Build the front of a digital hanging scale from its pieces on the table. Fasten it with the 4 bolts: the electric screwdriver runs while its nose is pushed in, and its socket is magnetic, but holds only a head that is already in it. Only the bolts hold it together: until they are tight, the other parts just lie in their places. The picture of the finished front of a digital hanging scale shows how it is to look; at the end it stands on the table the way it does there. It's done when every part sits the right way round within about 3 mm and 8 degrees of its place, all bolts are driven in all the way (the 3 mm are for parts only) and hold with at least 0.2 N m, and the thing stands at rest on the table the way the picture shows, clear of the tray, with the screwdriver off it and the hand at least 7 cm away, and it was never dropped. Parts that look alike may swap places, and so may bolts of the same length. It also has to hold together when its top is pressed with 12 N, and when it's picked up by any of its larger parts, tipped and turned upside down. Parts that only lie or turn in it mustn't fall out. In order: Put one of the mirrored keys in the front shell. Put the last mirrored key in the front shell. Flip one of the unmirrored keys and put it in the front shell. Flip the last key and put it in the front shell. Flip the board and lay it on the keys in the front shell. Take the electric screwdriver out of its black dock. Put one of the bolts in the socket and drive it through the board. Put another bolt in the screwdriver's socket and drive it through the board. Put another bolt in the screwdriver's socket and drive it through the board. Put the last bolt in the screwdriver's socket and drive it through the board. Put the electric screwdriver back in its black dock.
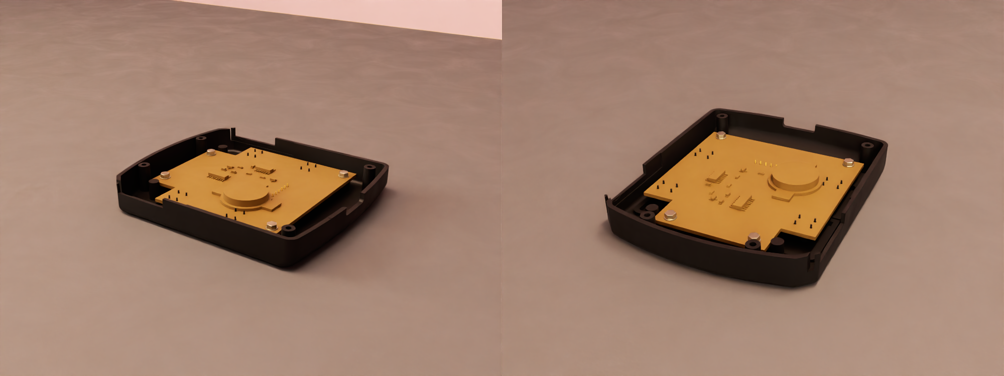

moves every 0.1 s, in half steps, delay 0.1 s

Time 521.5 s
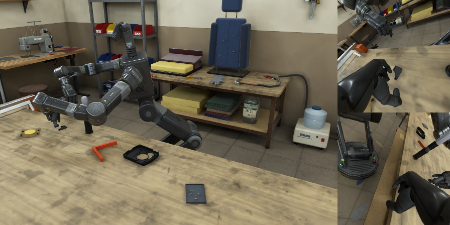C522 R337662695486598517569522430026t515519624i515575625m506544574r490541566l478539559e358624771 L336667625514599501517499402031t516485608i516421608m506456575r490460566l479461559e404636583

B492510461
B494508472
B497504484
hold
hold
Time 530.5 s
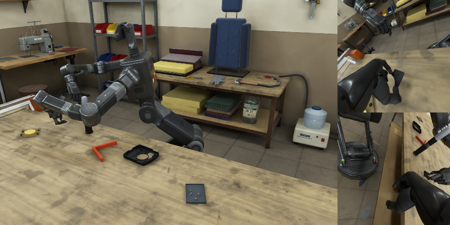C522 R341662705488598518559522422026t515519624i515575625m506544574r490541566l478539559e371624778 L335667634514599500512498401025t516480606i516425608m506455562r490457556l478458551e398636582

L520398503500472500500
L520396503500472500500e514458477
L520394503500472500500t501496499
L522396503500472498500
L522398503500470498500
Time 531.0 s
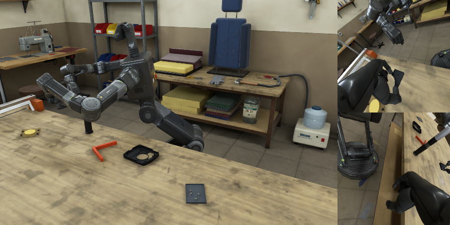C522 R341662705488598518559522422026t515519624i515575625m506544574r490541566l478539559e371624778 L339643635514599503534498406025t516480606i516425608m506455562r490457556l478458551e401627576

L524396504500470500500
L524398502500472500500
L526398498500472500500
L524406498500472500500
L520414497500476500500
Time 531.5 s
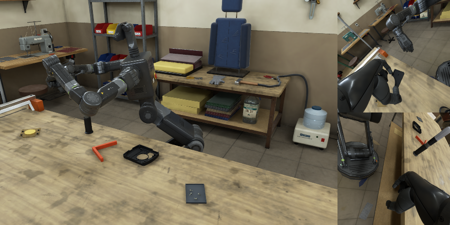C522 R341662705488598518559522422026t515519624i515575625m506544574r490541566l478539559e371624778 L344619634513599506556498417025t517480606i516425608m506455562r490457556l478458551e402618574

L516430499500480500500
L512450499500486500500
L508468501500492500500
hold
hold
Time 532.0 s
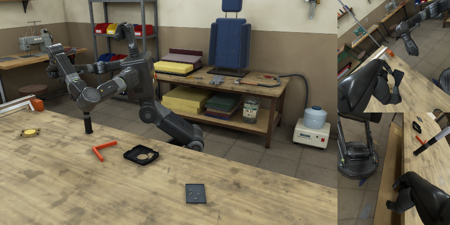C522 R341662705488598518559522422026t515519624i515575625m506544574r490541566l478539559e371624778 L347606634512599508566498425025t517480606i516425608m506455562r490457556l478458551e400613575

hold
L504498502
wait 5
B496503502
B488508506
B479515511
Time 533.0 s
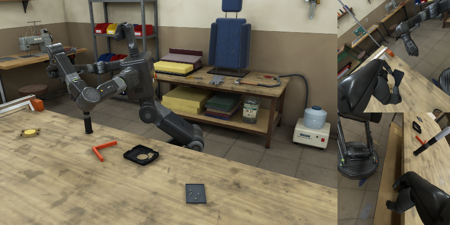C522 R341662705489598518559521422026t515519624i515575625m506544574r490541566l478539559e371624778 L347606634512599508566498425025t517480606i516425608m506455562r490457556l478458551e400613574

B471521516
B463526520
B456530523
B451534526
B446537529
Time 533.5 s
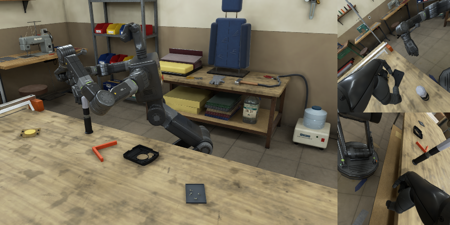C522 R356662686487598518563522426026t515519624i515575625m506544574r490541566l478539559e382624761 L367606615511599509571498429025t517480606i516425608m506455562r490457556l478458551e423613559

B442540531
B440541531
B441540531
B441539531
B443539530
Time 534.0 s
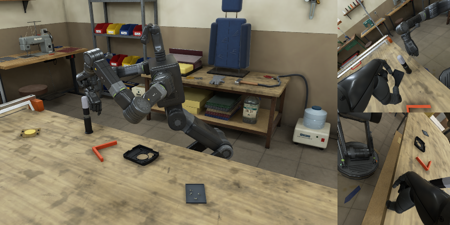C522 R387662654485598516571522433026t515519624i515575625m506544574r490541566l478539559e404624732 L405606584510599510578498437025t517480606i516425608m506455562r490457556l478458551e467613535

B448536528
B452533526
B458529523
B466524518
B474518514
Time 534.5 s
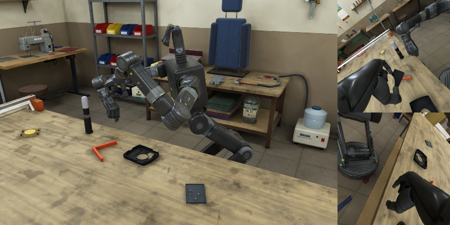C522 R417662629484598515577522440026t515519624i515575625m506544574r490541566l478539559e427624707 L442606561509599511583498445025t517480606i516425608m506455562r490457556l478458551e507613518

B482513509
B491506505
hold
hold
hold
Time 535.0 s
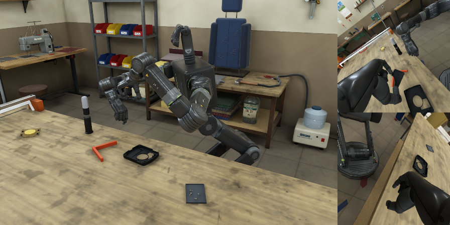C522 R427662622483598514579522443026t515519624i515575625m506544574r490541566l478539559e434624700 L454606555509599511585498447025t517480606i516425608m506455562r490457556l478458551e521613514

hold
hold
hold
hold
Lt500496499
